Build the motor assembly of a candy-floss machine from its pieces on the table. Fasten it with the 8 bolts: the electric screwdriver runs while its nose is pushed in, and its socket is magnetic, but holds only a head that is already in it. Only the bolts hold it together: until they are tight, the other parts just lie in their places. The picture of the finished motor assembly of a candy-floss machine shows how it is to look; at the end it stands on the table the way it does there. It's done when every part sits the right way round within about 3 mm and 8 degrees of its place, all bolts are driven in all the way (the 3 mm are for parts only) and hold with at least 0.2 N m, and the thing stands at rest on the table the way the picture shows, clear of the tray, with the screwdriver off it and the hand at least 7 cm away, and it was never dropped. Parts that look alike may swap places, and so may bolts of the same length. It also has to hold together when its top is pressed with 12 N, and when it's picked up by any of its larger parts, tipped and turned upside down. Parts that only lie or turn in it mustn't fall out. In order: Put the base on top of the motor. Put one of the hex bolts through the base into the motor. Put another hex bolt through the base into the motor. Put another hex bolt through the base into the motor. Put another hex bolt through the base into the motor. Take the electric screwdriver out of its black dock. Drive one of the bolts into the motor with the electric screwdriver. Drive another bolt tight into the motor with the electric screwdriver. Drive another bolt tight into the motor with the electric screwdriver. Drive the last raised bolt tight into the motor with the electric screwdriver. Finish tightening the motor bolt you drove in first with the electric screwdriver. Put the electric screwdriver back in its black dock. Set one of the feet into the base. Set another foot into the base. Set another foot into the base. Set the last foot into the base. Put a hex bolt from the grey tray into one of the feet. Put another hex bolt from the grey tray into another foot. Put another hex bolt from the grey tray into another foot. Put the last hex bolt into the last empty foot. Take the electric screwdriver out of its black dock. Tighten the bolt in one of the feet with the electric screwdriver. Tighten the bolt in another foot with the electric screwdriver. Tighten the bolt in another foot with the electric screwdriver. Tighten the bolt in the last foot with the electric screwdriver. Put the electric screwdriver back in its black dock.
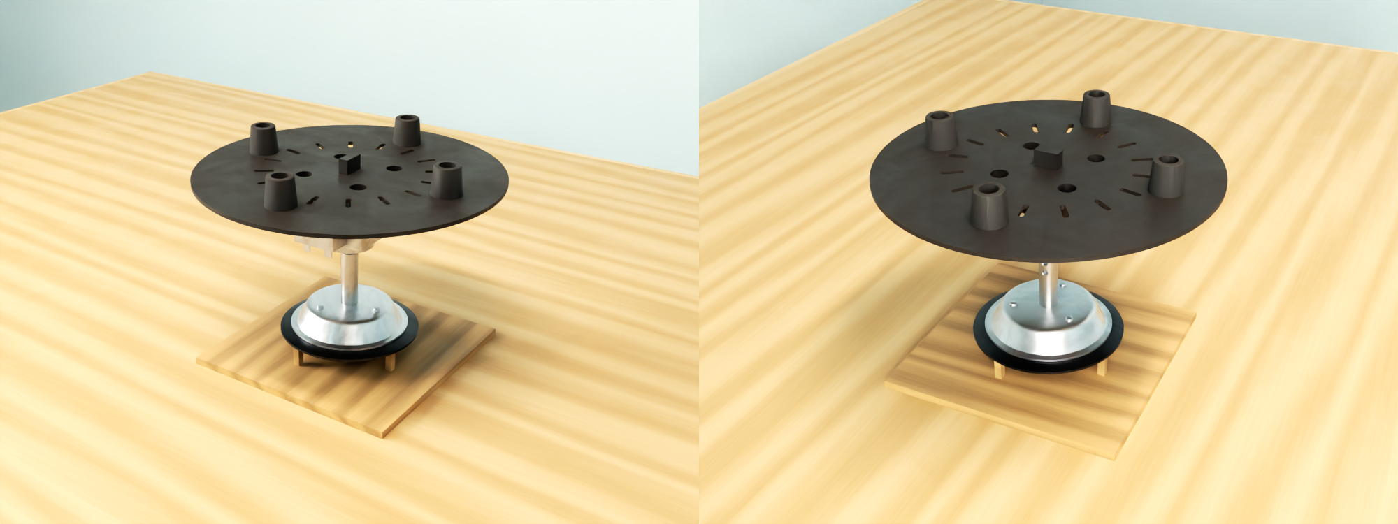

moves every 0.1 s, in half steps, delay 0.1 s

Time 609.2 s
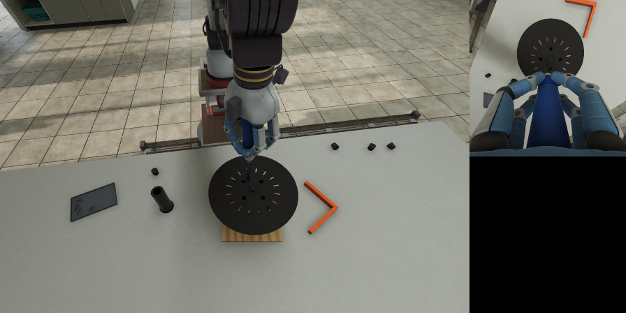C552 R501587323499600498573499432008t519489645i518513645m482506645r482494646e491514417

R490528494i505472484m505482490r505521488
R497510498500500500500i505472483m505482490r505521488
Ri505472483m505482490r505521488
R499498502i505472484m505482490r505521488
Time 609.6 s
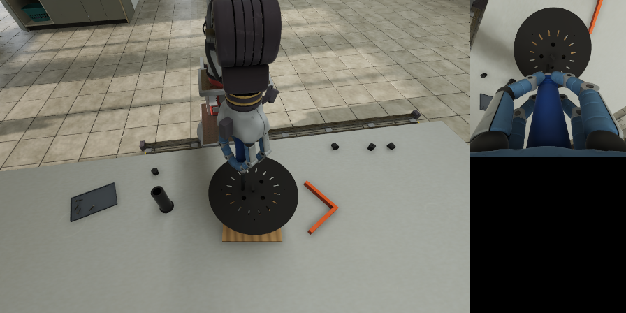C552 R499593322499600498573499432008t519489645i518513645m482506645r482494646e490515416

Ri505472484m505482490r505521488
Ri505472484m505482490r505521488
Ri505472483m505482490r505521488
Ri505472483m505482490r505521488
Ri505472484m505482490r505521488
Ri505472484m505482490r505521488
Ri505472484m505482490r505521488
Ri505472483m505482490r505521488
Ri505472483m505482490r505521488
Ri505472484m505482490r505521488
Ri505472484m505482490r505521488
Ri505472484m505482490r505521488
Ri505472483m505482490r505521488
Ri505472483m505482490r505521488
Ri505472484m505482490r505521488
Ri505472484m505482490r505521488
Ri505472484m505482490r505521488
Ri505472483m505482490r505521488
Ri505472483m505482490r505521488
Ri505472484m505482490r505521488
Ri505472484m505482490r505521488
Ri505472484m505482490r505521488
Ri505472483m505482490r505521488
Ri505472483m505482490r505521488
Ri505472484m505482490r505521488
Ri505472484m505482490r505521488
Ri505472484m505482490r505521488
Ri505472484m505482491r505521488
Ri505472484m505482491r505521488
Ri505472484m505482490r505521488
Ri505472484m505482490r505521488
Ri505472484m505482490r505521488
Ri505472484m505482490r505521488
Ri505472484m505482490r505521488
Ri505472484m505482490r505521488
Ri505472484m505482490r505521488
Ri505472484m505482490r505521488
Ri505472484m505482490r505521488
Ri505472484m505482490r505521488
Ri505472484m505482490r505521488
Ri505472484m505482490r505521488
Ri505472484m505482490r505521488
Ri505472484m505482490r505521488
Ri505472484m505482490r505521488
Ri505472484m505482490r505521488
Ri505472484m505482490r505521488
Ri505472484m505482490r505521488
Ri505472484m505482490r505521488
Ri505472484m505482490r505521488
Ri505472484m505482490r505521488
Ri505472484m505482490r505521488
Ri505472484m505482490r505521488
Ri505472484m505482490r505521488
Ri505472484m505482490r505521488
Ri505472484m505482490r505521488
Ri505472484m505482490r505521488
Ri505472484m505482490r505521488
Ri505472484m505482490r505521488
Ri505472484m505482490r505521488
Ri505472484m505482490r505521488
Ri505472484m505482490r505521488
Ri505472484m505482490r505521488
Ri505472484m505482490r505521488
Ri505472484m505482490r505521488
Ri505472484m505482490r505521488
Ri505472484m505482490r505521488
Ri505472484m505482490r505521488
Ri505472484m505482490r505521488
Ri505472484m505482490r505521488
Ri505472484m505482490r505521488
Ri505472484m505482490r505521488
Ri505472484m505482490r505521488
Ri505472484m505482490r505521488
Ri505472484m505482490r505521488
Ri505472484m505482490r505521488
Ri505472484m505482490r505521488
Ri505472484m505482490r505521488
R499498493i505472484m505482490r505521488
R500500479503500499500i505472484m505482490r505521488
